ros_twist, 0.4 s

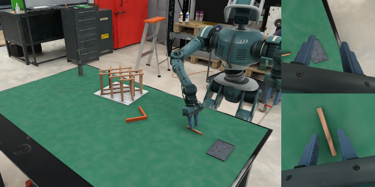R 552 12 41, 4 25 -97, 98 -18 0, 35. L 438 340 273, 0 0 -100, 55 83 0, 46. Base. Camera 1643 535 821, -69 -58 -44, -65 76 1

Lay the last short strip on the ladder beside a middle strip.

right_twist: {linear: {x: 0.016, y: 0.003, z: -0.039}, angular: {x: -0.05, y: -0.01, z: 0.19}}
right_gripper: {position: 0.035}
left_twist: {linear: {x: 0.000, y: 0.000, z: 0.000}, angular: {x: 0.00, y: 0.00, z: 0.00}}
left_gripper: {position: 0.046}
cmd_vel: {linear: {x: 0.000, y: 0.000}, angular: {z: 0.000}}
